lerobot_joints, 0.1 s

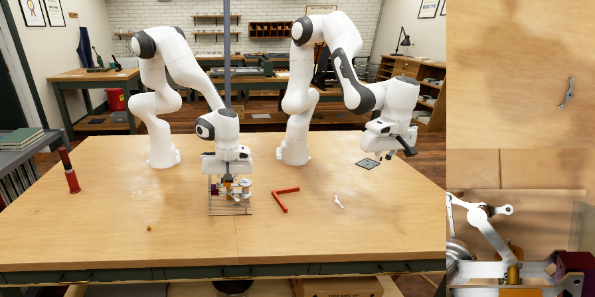R joints 19 15 22 136 -12 30 50, 437 -24 119, 0 -1 -100, 0 -100 1, 30. L joints -45 -6 21 142 3 44 -17, 480 554 230, 0 0 -100, 17 -99 0, 28. Camera 1300 -54 674, -90 2 -43, 2 100 -1
{"right_j1.pos": 19.1, "right_j2.pos": 15.2, "right_j3.pos": 21.7, "right_j4.pos": 136.3, "right_j5.pos": -12.0, "right_j6.pos": 30.1, "right_j7.pos": 50.3, "right_grip.pos": 38, "left_j1.pos": -45.5, "left_j2.pos": -6.5, "left_j3.pos": 20.7, "left_j4.pos": 142.1, "left_j5.pos": 3.3, "left_j6.pos": 43.8, "left_j7.pos": -17.5, "left_grip.pos": 36}

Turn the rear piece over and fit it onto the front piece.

{"right_j1.pos": 19.0, "right_j2.pos": 15.2, "right_j3.pos": 21.8, "right_j4.pos": 136.2, "right_j5.pos": -11.7, "right_j6.pos": 30.1, "right_j7.pos": 50.1, "right_grip.pos": 1, "left_j1.pos": -45.5, "left_j2.pos": -6.5, "left_j3.pos": 20.7, "left_j4.pos": 142.1, "left_j5.pos": 3.3, "left_j6.pos": 43.9, "left_j7.pos": -17.5, "left_grip.pos": 36}
